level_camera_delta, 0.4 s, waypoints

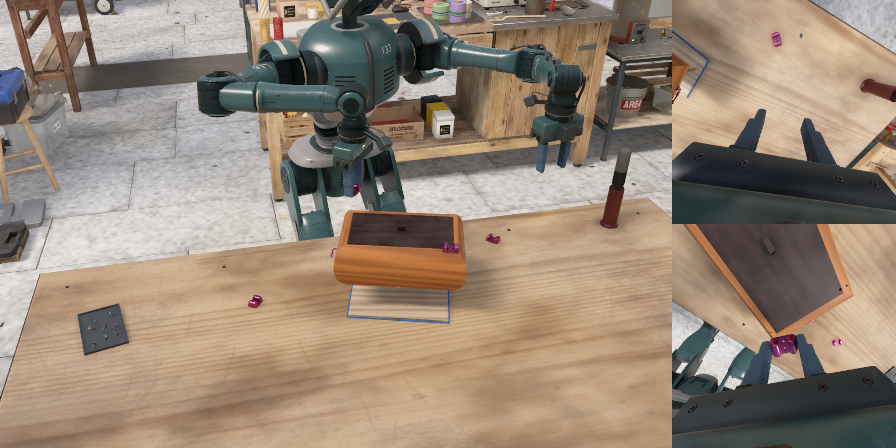R 22 724 1327, 0 100 0, -45 0 -89, 35. L 490 721 1413, 0 100 0, 93 0 38, 50. Base. Camera 994, -1 53 85, 100 3 0

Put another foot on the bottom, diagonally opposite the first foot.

R502512507500440500465 L500500500 B500500500
